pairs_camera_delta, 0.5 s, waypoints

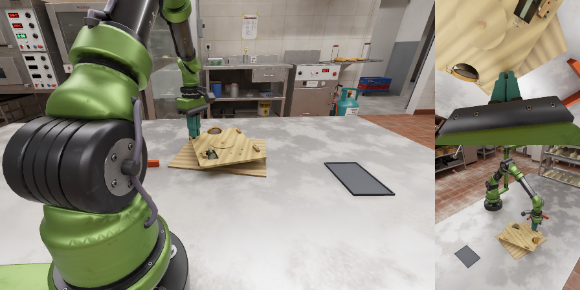R -79 -43 692, 1 90 43, -59 35 -73, 6. Camera 314, -1 -90 -43

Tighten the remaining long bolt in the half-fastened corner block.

position x=-3 y=+2 z=-3 rotation rx=+0.7 ry=+39.7 rz=+18.4 grip=+1
